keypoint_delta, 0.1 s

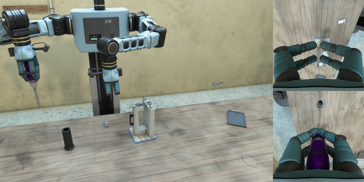R -419 335 764, 2 100 0, 22 -1 -98, 0, tips 20 -7 130, 19 5 131, -19 9 129, -19 -9 129. L -107 442 804, 2 100 0, -23 0 97, 6, tips 19 11 109, 19 -11 109, -19 -11 109, -19 11 109. Base. Camera 709, 0 46 89, 100 0 0

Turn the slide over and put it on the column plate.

R444504486500500501500500501t499508496i500485492m500489495r500512495 L500500500499499504501499496t500501500i500501500m500500500r500500500 B500500500
